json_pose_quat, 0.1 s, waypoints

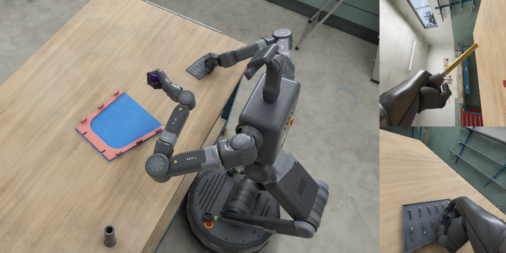R 434 -358 0, 22 11 -97, 57 -82 3, 10, tips 18 29 105, 18 65 107, 6 43 74, -10 40 66, -21 39 60. L 566 82 244, 88 31 -37, -46 77 -45, 0, tips 35 -61 104, 20 -35 71, 5 -34 71, -9 -30 68, -21 -28 67. Base. Camera -8 1180 1631, 17 -57 -80, -89 -44 12
{"right": {"position": [0.434, -0.358, 0.000], "rotation": [0.021, -0.947, -0.297, -0.124], "gripper": 0.010, "thumb": [0.018, 0.029, 0.105], "index": [0.018, 0.065, 0.107], "middle": [0.006, 0.043, 0.074], "ring": [-0.010, 0.040, 0.066], "little": [-0.021, 0.039, 0.060]}, "left": {"position": [0.566, 0.082, 0.244], "rotation": [0.561, -0.339, 0.754, -0.048], "gripper": 0.000, "thumb": [0.035, -0.061, 0.104], "index": [0.020, -0.035, 0.071], "middle": [0.005, -0.034, 0.071], "ring": [-0.009, -0.030, 0.068], "little": [-0.021, -0.028, 0.067]}, "base": [0.000, 0.000, 0.000]}

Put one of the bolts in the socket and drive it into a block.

{"right": {"position": [0.433, -0.357, -0.007], "rotation": [0.023, -0.949, -0.291, -0.118], "gripper": 0.012, "thumb": [0.017, 0.028, 0.106], "ring": [-0.010, 0.040, 0.065]}, "left": {"rotation": [0.557, -0.339, 0.757, -0.046], "thumb": [0.034, -0.064, 0.103], "index": [0.020, -0.044, 0.058], "middle": [0.004, -0.044, 0.055], "ring": [-0.010, -0.042, 0.048], "little": [-0.022, -0.039, 0.047]}, "base": [0.001, 0.000, 0.000]}
